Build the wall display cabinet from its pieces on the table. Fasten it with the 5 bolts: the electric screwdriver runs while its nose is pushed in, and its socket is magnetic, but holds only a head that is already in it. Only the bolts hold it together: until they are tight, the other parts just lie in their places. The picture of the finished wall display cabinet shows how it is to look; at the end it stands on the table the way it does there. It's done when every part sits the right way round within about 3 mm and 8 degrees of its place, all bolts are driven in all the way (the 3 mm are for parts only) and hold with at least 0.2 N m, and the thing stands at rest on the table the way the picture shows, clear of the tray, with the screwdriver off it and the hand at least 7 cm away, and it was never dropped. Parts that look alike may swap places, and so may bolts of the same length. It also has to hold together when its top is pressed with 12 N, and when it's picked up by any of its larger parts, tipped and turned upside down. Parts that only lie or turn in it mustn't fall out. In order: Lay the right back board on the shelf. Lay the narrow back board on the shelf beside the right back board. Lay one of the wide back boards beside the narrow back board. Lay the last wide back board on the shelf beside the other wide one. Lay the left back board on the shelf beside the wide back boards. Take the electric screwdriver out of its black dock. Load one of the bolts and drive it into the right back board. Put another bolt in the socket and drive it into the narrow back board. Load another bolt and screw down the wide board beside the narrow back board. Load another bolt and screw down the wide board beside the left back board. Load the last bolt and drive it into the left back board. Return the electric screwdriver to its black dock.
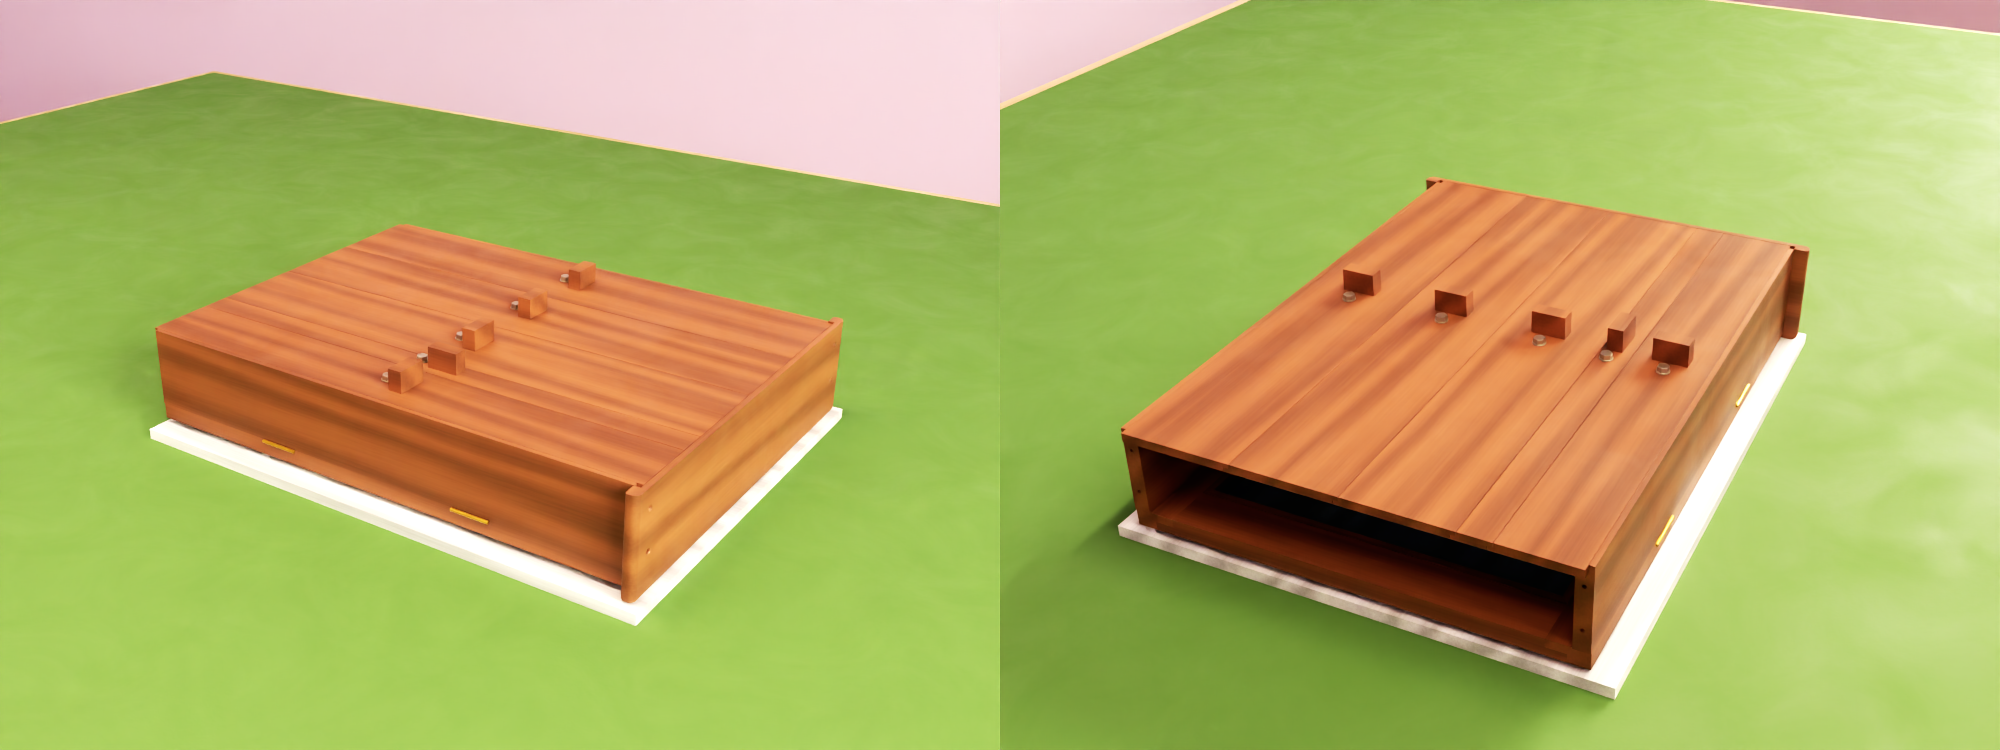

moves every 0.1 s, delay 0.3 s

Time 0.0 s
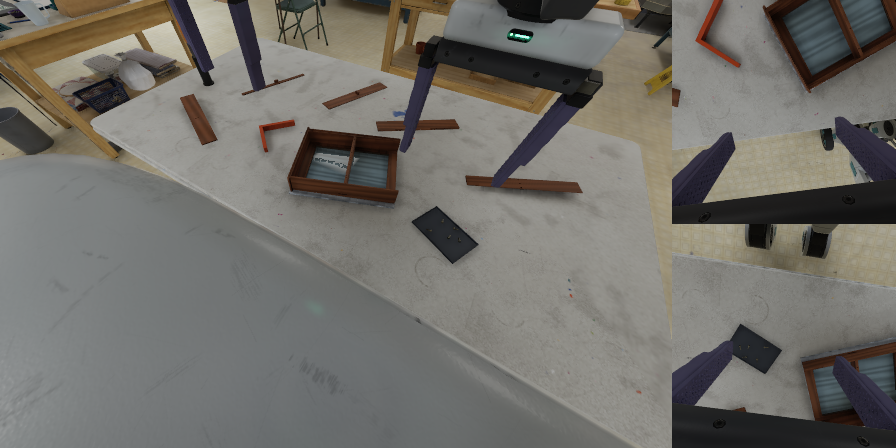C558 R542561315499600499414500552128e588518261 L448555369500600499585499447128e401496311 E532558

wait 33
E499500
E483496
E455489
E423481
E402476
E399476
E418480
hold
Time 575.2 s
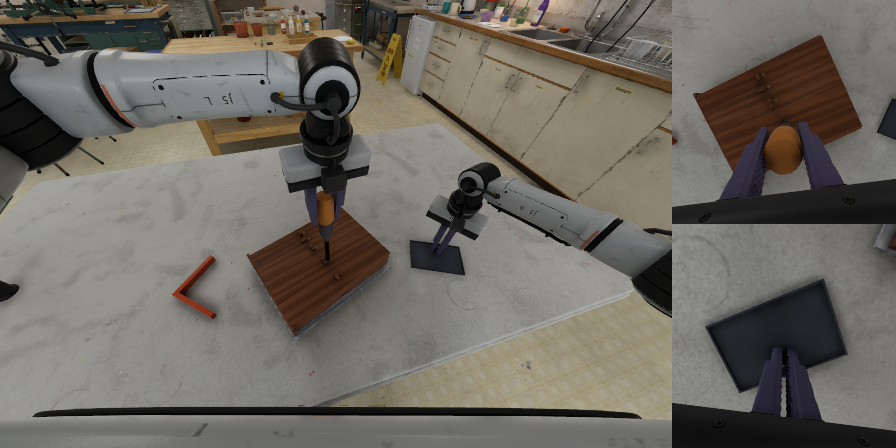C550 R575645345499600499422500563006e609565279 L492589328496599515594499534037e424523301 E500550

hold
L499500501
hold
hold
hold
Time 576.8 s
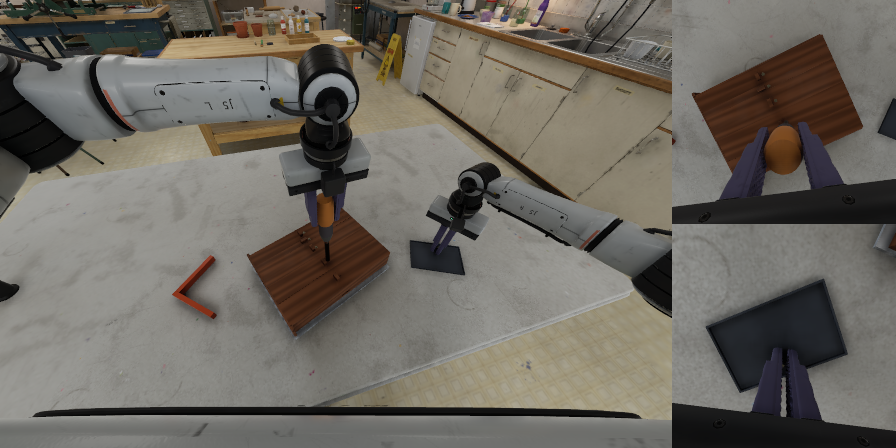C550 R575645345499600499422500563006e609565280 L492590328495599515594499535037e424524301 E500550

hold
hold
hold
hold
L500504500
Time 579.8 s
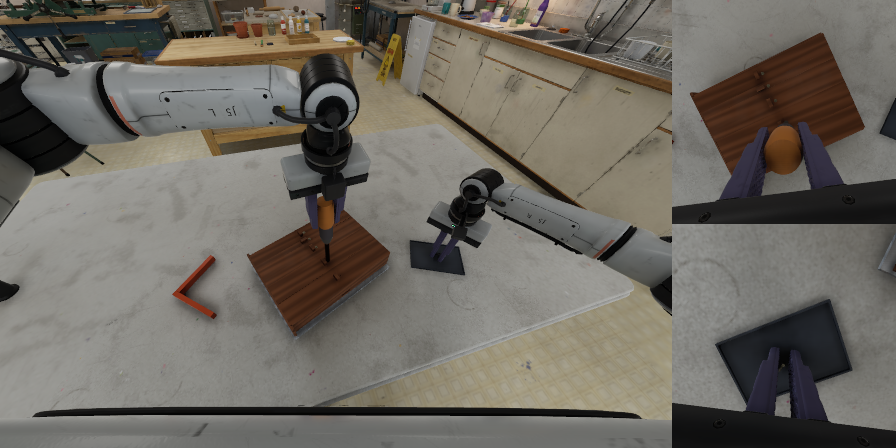C550 R574644339499600499422500563013e612564276 L492592328495599515594499535037e424525301 E500550

R507487505501514498500
R510487507501517498521
R510490508502516498500
R507493506502513498500
R504496503501508499500
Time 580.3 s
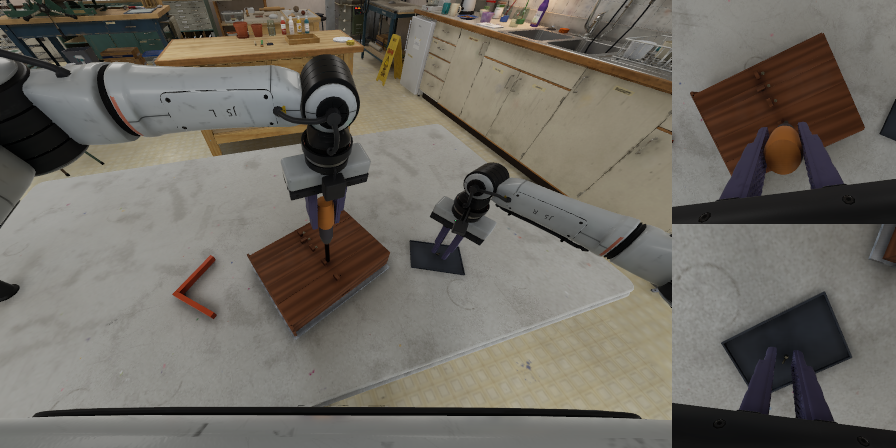C550 R576640340501600500430501572031e613563276 L492592328495599515594499535037e424525302 E500550

hold
hold
hold
hold
hold
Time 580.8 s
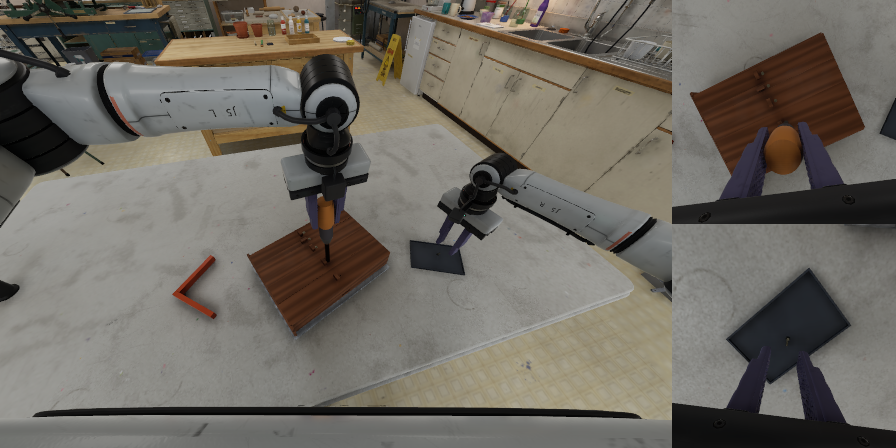C550 R579636343503600502446500584034e614562276 L492592328495599515594499535037e424525301 E500550

hold
hold
hold
hold
hold
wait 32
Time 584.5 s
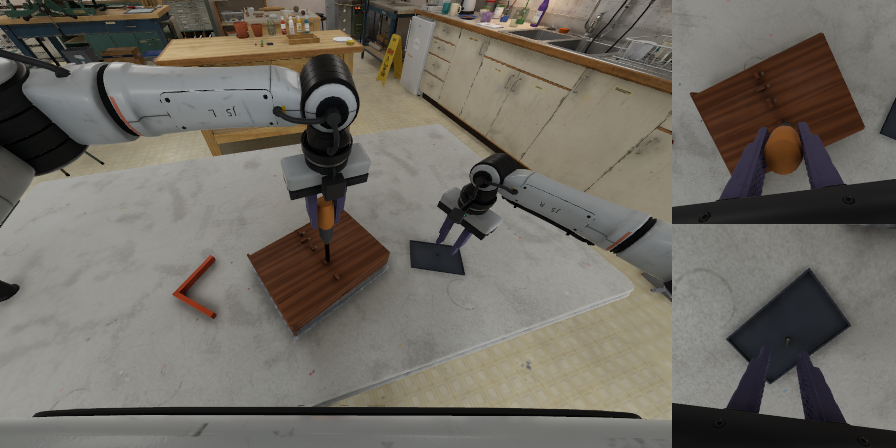C550 R579636343503600502445500584034e614562276 L492592328495599515594499535037e424525301 E500550

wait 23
R500501501500500500483
R500503501500501500500
R500507501500502500475
R499512500500503500500
R498514500500504500500
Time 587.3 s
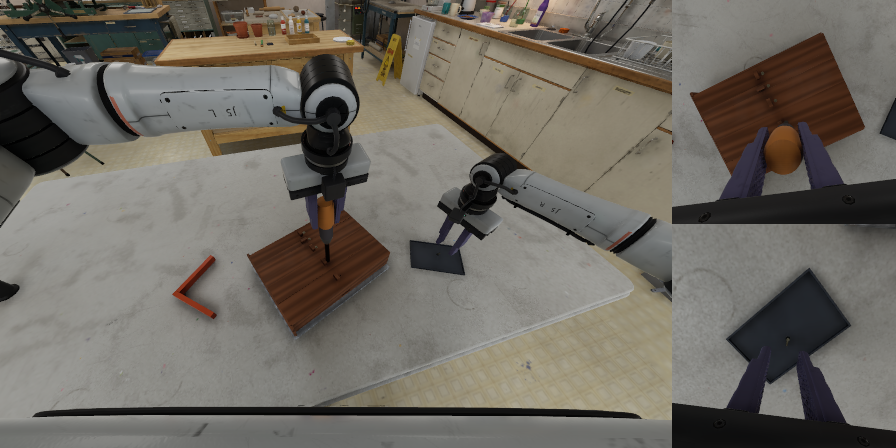C550 R579637343503600502445500584034e614562276 L492592328495599515594499535037e424525301 E500550

R499512501
R500510501500502500500
R500508500
R500506500
R500504501
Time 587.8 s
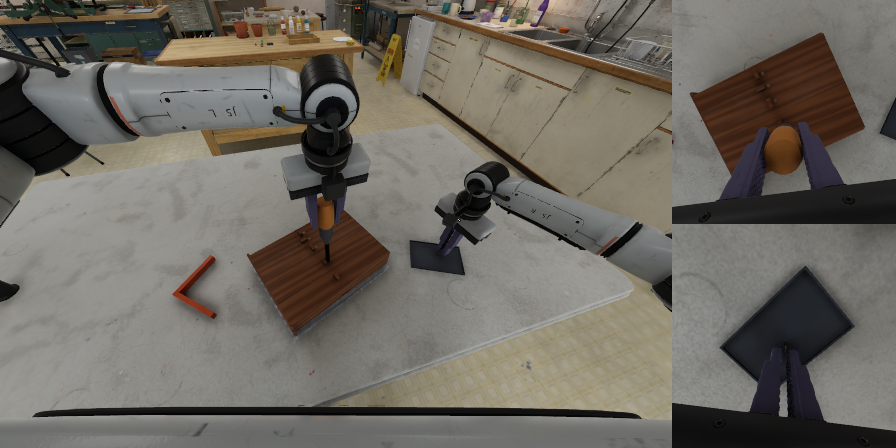C550 R579642343503600502450500587008e612564277 L492592328495599515594499535037e424525301 E500550

R500503501
hold
R500501500500500500492
hold
L500506500
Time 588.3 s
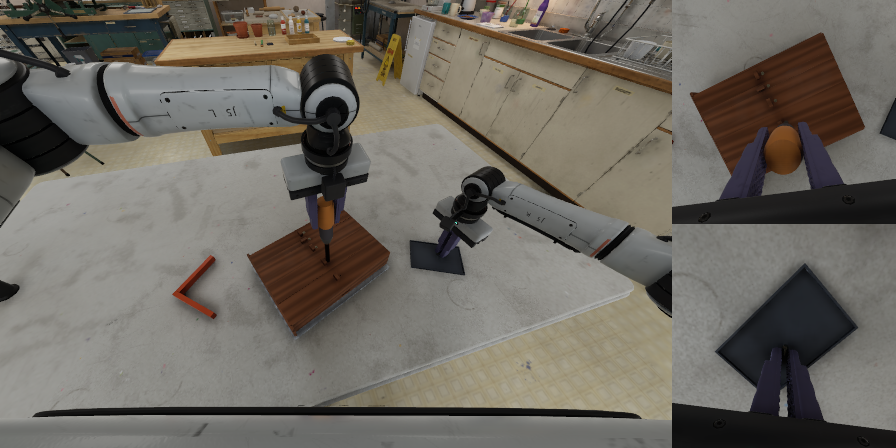C550 R579645343503600502451500587008e612565277 L492592328495599515594499535037e424525301 E500550

hold
hold
hold
hold
hold
hold
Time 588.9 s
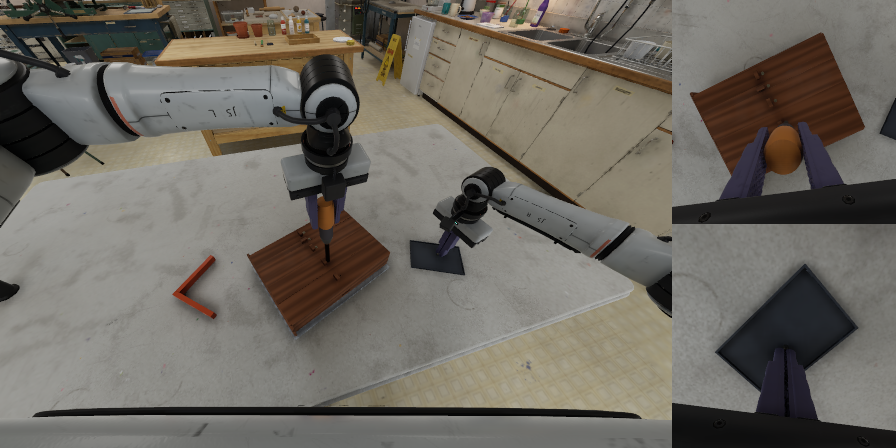C550 R579645343503600502451500587001e612565277 L492592328495599515594499535037e424525301 E500550

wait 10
R500499500
R500497500 L500505501
R497492500500501502500 L500504500
R494489498499502504500 L500502500
R488487493499504508500 L500499500
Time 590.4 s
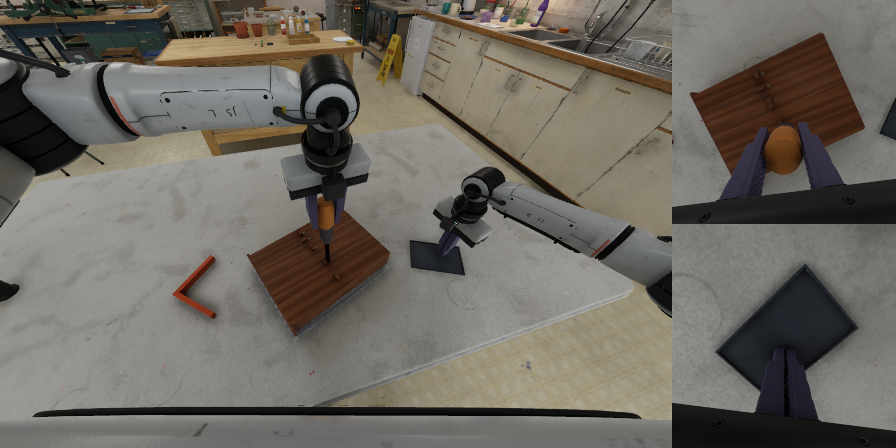C550 R579644343504600502451500587002e612565277 L492592328495599515594499535037e424525301 E500550

R481487489498507513500 L500497500
R472487483497510519500 L501493499
R464487479495513525500 L503489498
R460487475493514528500 L506484495
R458487474491515530500 L509485492
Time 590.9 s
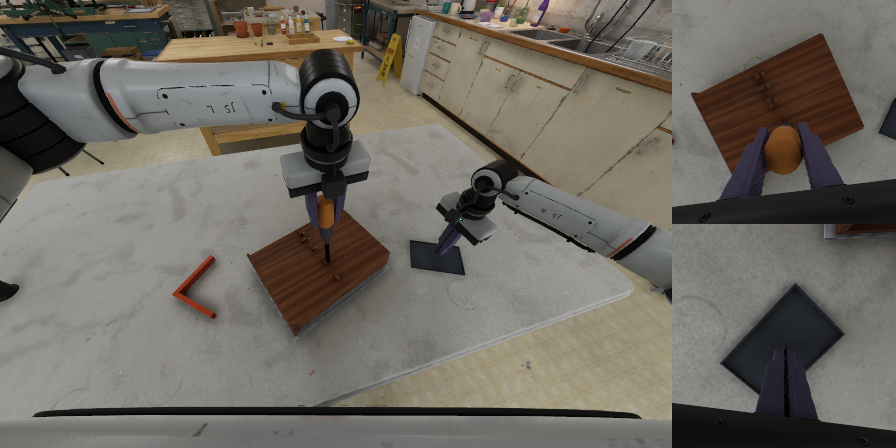C550 R574639340492600501457496590002e615563274 L492591328495599515594499535037e424525301 E500550

R458487473489514530500 L514484489
R458486474488513530500 L519482486
R459485474487512530500 L523480482
R460483474486511530500e504512480 L526481479
R462484476485510528500 L526483479
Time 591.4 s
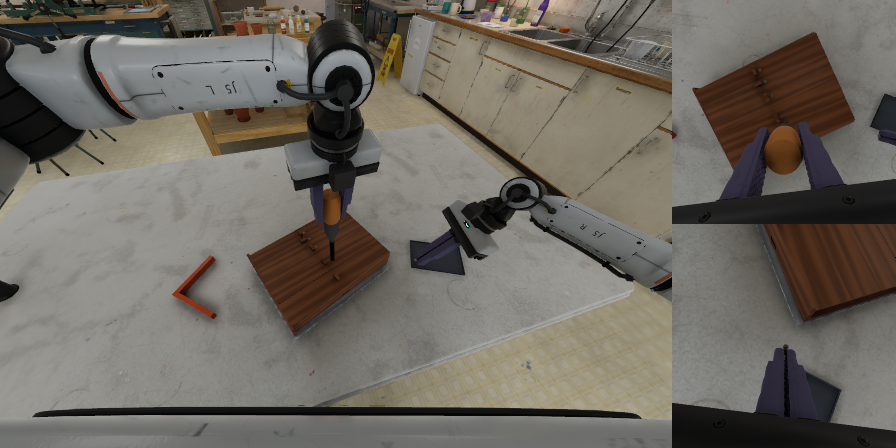C550 R553632326444583496485495599002e622567262 L496584325495599515594499535037e427521301 E500550

R466486478485508526500 L524485482
R469487480486505523500 L520488485
R474487483488503520500 L515491488
R481490488491502515500 L510494491
R487494493494501509500 L507495495
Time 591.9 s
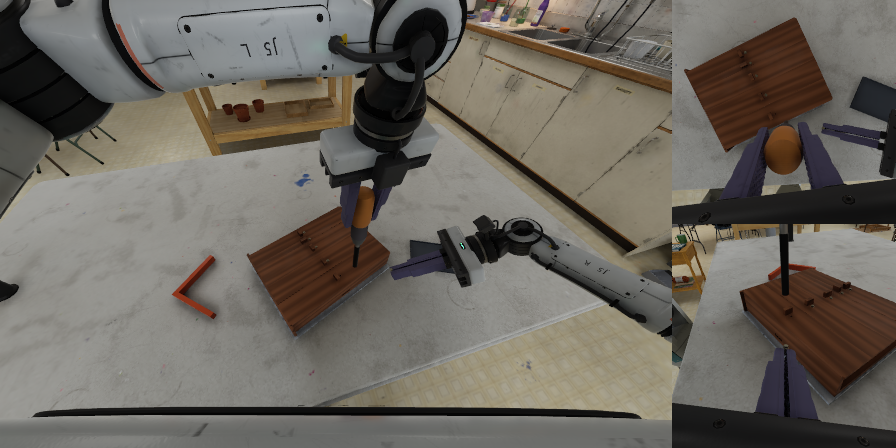C550 R531623313409542494502519598002e623574252 L510575315495599515594499534037e440515300 E500550

R493497497497501505500 L504497497
hold
hold
hold
hold
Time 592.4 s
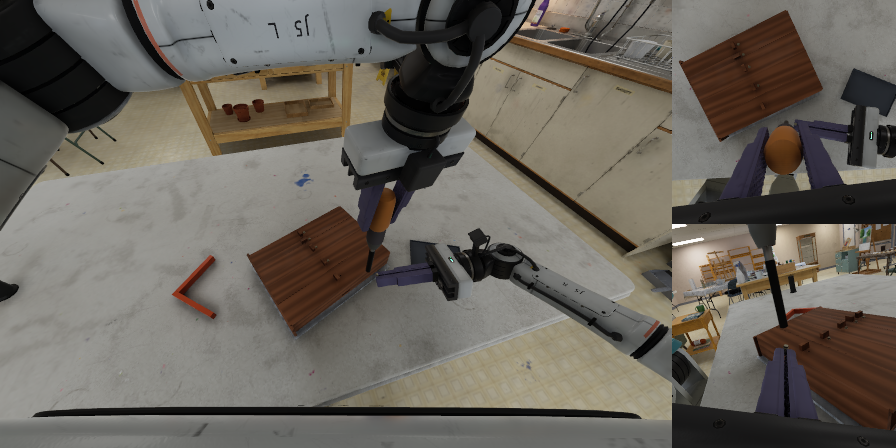C550 R522619307402518493500534594002e619581249 L515572311495599515594499534037e445513300 E500550

hold
hold
hold
hold
hold
hold
hold
hold
hold
hold
L500499500
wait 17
L502499499
L507500498
R500501500 L510502498
L511504499
L509505500
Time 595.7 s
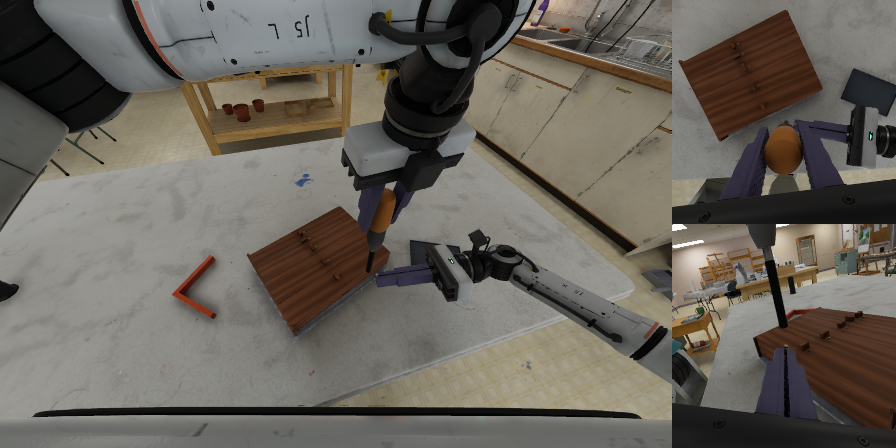C550 R522619307402517493500534594002e619581249 L515572310495599515594499534037e445513300 E500550

L505504500
L502504499
L501504499
R500499500 L500503499
L500503499
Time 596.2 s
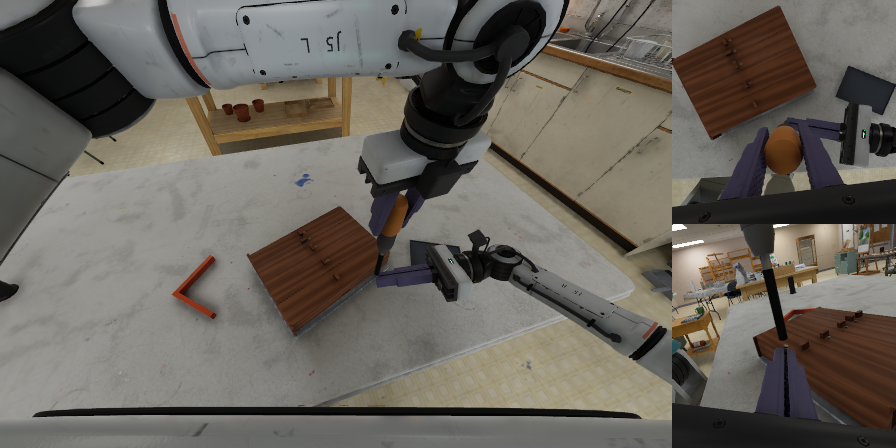C550 R522619307402517493500534594002e619581249 L520574310495599515594499534037e450514299 E500550

L500502500
hold
hold
L500500500
L500500501
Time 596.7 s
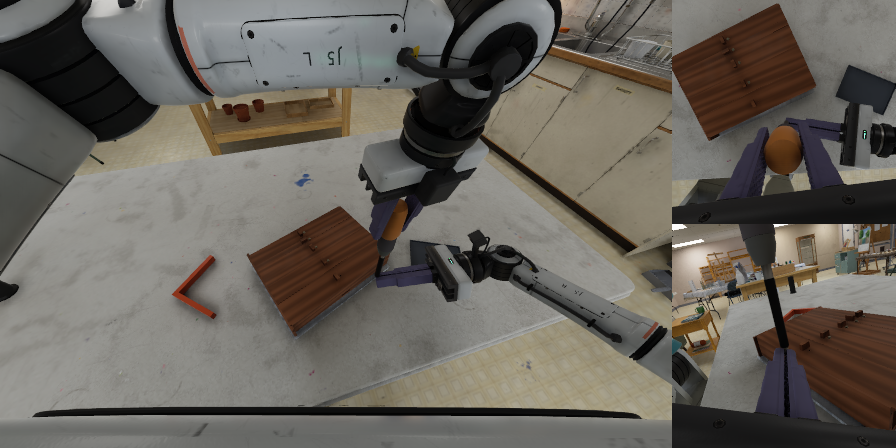C550 R522619307402518493500534594002e619581249 L520576310495599515594499534037e450515300 E500550

L500500502
hold
R500499500 L500500501
R500499500504499500500 L500500501
R500499501509499500500
R500499502514500501500
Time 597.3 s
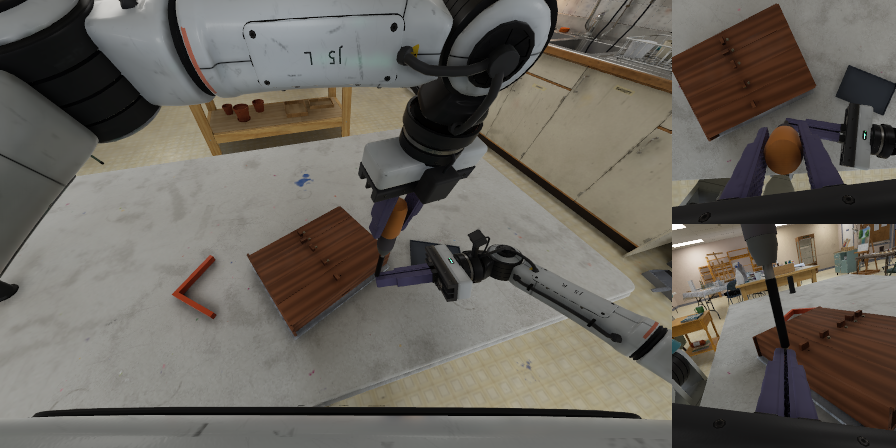C550 R522619307402518494500534594002e619581249 L520576311495599515594499534037e450515300 E500550

R500500502517500501500
R500500502517500501500 L500500499
R500499502515500501500
R500499502511500500500 L499500499500490500500
R500499501505500500500 L498500499500471500500
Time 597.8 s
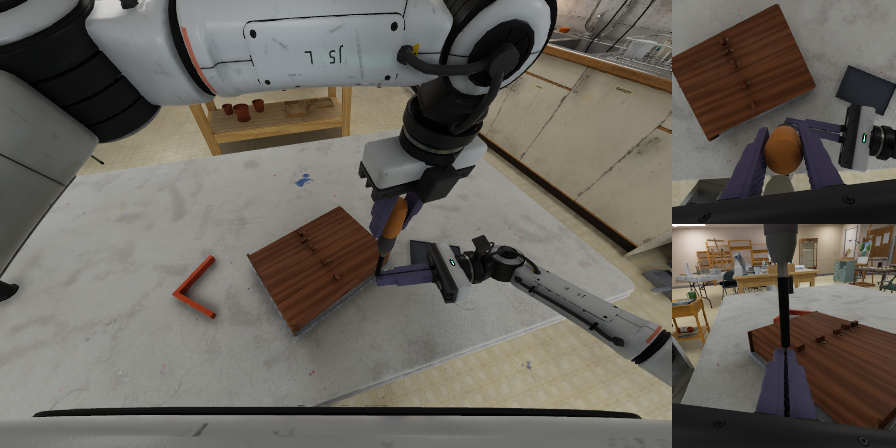C550 R522619308402519497500516599002e619582247 L520576311495599515594499534037e450515300 E500550

L497500498500456500500
L497500497500447500500
L498499496500444500500
L499499496500443500500
L499499496500444500500
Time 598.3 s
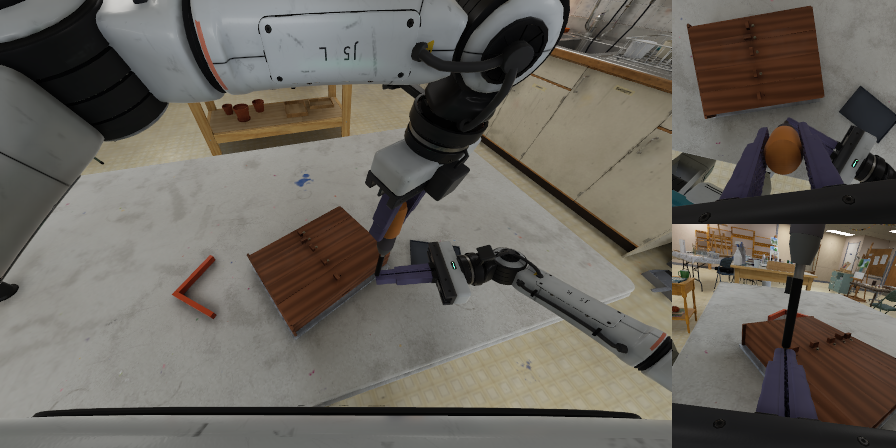C550 R522619309402519500499499600001e619583245 L520576310490599512574499567037e453514299 E500550

L500499496500447500500
L500499498
L500499501500510500500
L500499503500539500500
L500499503500553500500
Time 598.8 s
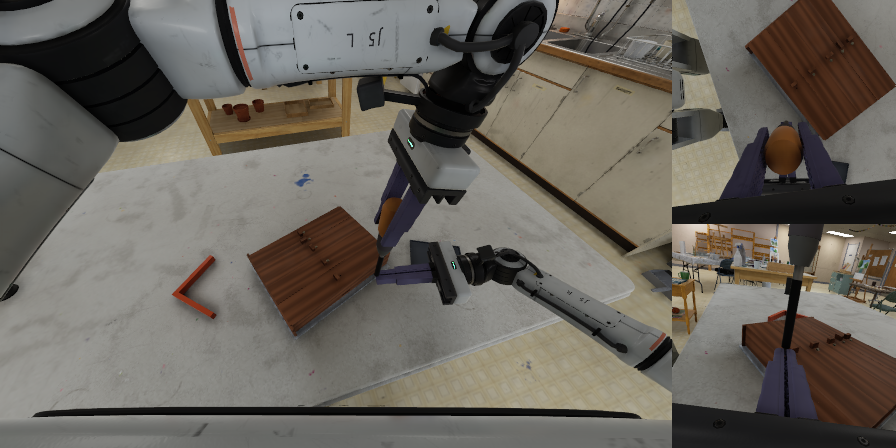C550 R522619309402518499499500600002e619583245 L520576308484599497479500598037e457514298 E500550

L501499503500557500500
L502499504499557500500
L502500503499555500500
L503500502500553500500
L502499501500540500500
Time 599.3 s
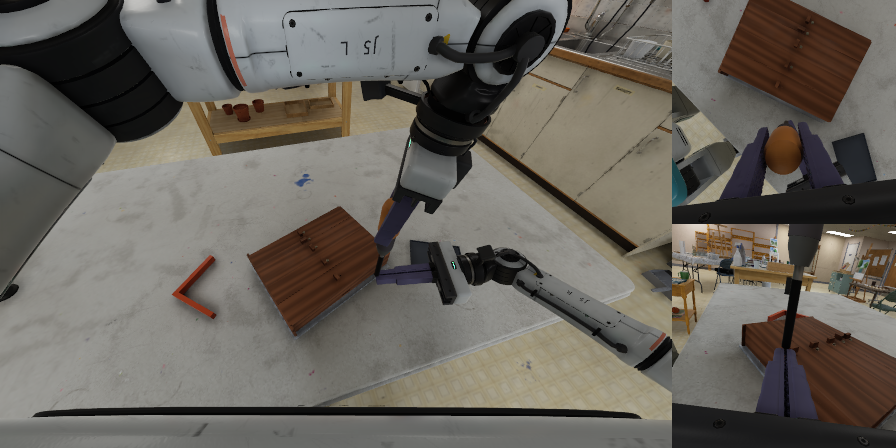C550 R522619309402519500499500600001e619583245 L520576309486599507542499591037e455514299 E500550

L501499501499519501500
hold
L500500499500500500500
L500499499
hold
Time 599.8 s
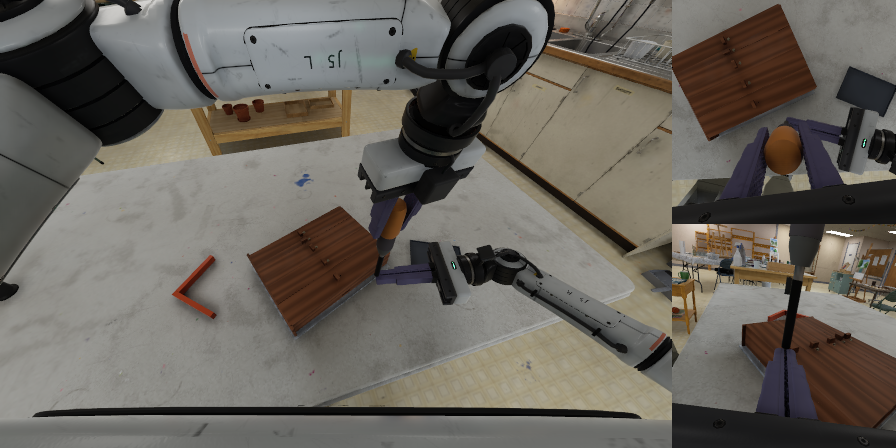C550 R522619309402519500499500600001e620583245 L520577311495599515594499534037e450516300 E500550

R500500500
hold
hold
R500500500500500500509
hold
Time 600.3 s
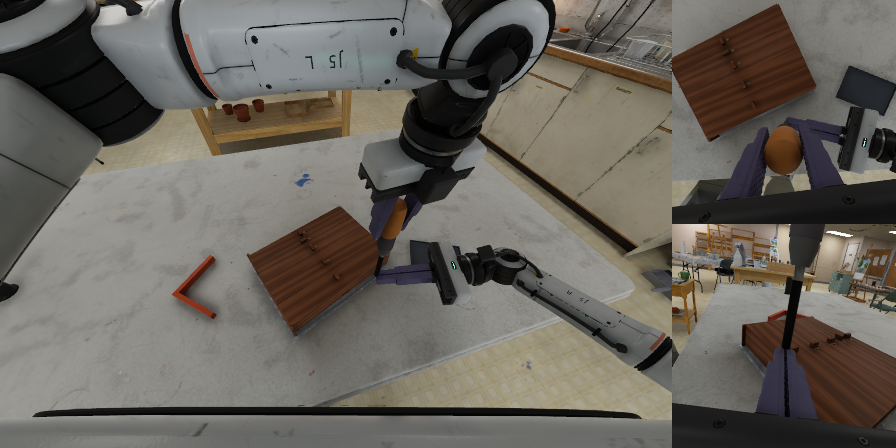C550 R522619309402519499499500600001e619583245 L520577311495599515594499534037e450516300 E500550

hold
R500499500500500503500
R500499500500500505500
R499498500500500507509
R498498499500500509500
R498497500500500509500
R499497500501501508509
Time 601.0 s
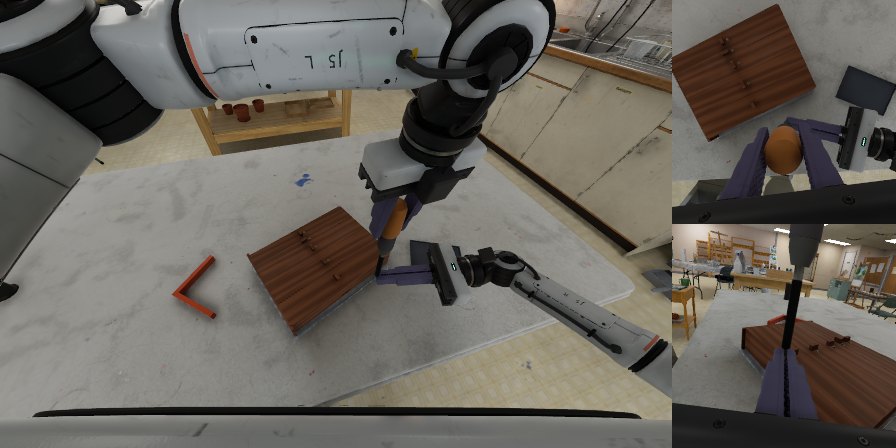C550 R522619309401514499499500600002e618584245 L520577311495599515594499534037e450516300 E500550

R499496500501500506500
R499495500500500504500
R499495500
R499496500500500502500
R499498500
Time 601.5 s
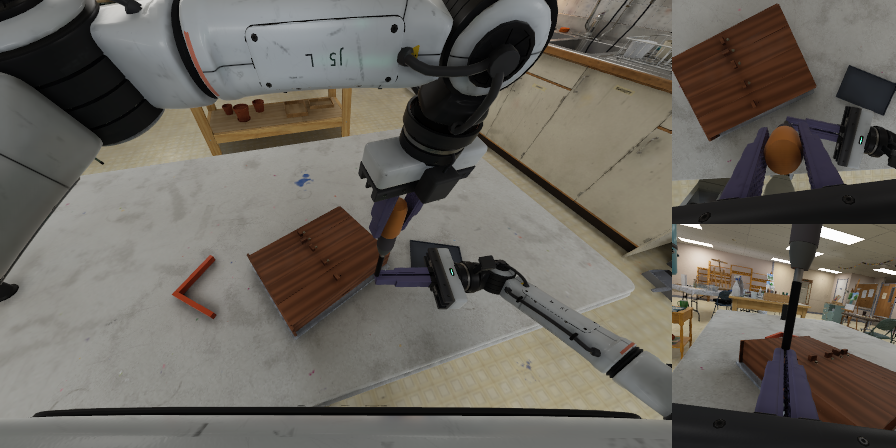C550 R522618308400500500500499600003e614589244 L520576311495599515594500534037e450516300 E500550

R499500500 L500502500
R500502500
R500502500
R500502500
hold
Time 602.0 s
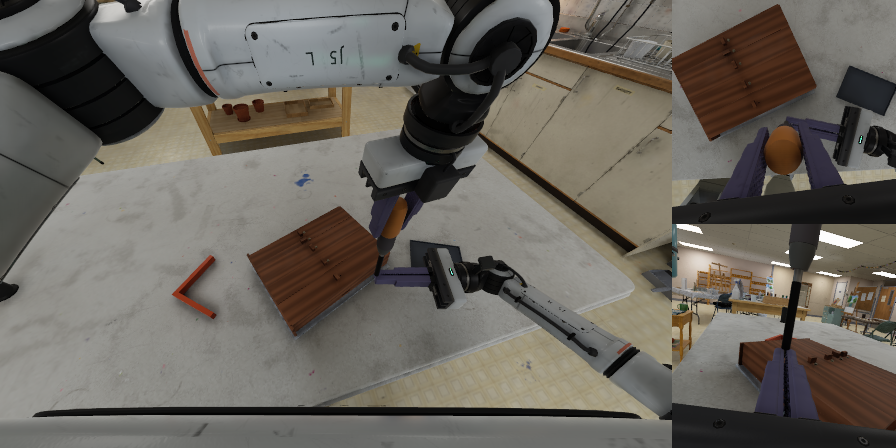C550 R521618309400499500500499600003e614590244 L520576311495599515594500534037e450516300 E500550

hold
R500500500
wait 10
R500500500500500499514
R500500500500500499510
hold
hold
